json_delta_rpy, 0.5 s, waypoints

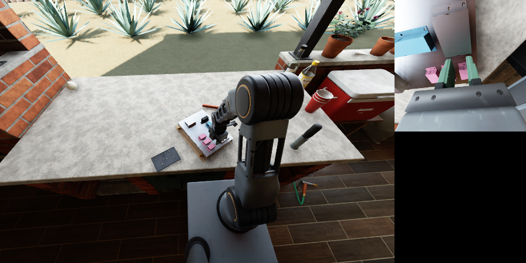R 410 22 75, 2 -3 -100, -85 -53 1, 26. Base. Head -4 54. Camera 13 161 716, 59 -4 -81, -7 -100 0

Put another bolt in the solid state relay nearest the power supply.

{"arm": {"position": {"x": -0.6, "y": 3.9, "z": 7.1}, "rotation": {"roll": 1.0, "pitch": 0.4, "yaw": 2.0}}, "base": {"forward": 0.1, "left": 0.0, "turn_left": 0.0}, "head": {"pan": -0.1, "tilt": 0.0}}
